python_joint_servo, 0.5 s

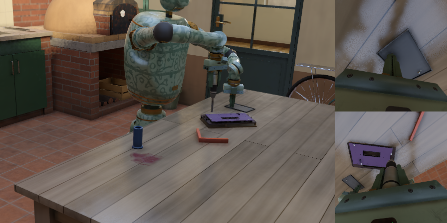R joints 119 39 -108 109 -107 96 -117, 473 -166 216, 0 0 -100, -42 -91 0, 31. L joints 60 45 -73 113 -155 107 150, 422 197 16, 0 0 -100, 87 50 0, 1. Torso joints 275. Base. Camera 1324 -1947 692, -50 81 -30, 84 54 5
right.servo_j([2.076, 0.677, -1.885, 1.899, -1.867, 1.674, -2.050])
right.gripper.move(0.031)
left.servo_j([1.048, 0.793, -1.280, 1.974, -2.697, 1.875, 2.611])
left.gripper.move(0.001)
torso.move(0.275)
base.move(0.000, 0.000, 0.000)

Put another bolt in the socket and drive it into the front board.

right.servo_j([2.088, 0.672, -1.878, 1.898, -1.859, 1.687, -2.048])
right.gripper.move(0.021)
left.servo_j([1.054, 0.795, -1.279, 1.980, -2.693, 1.883, 2.609])
left.gripper.move(0.000)
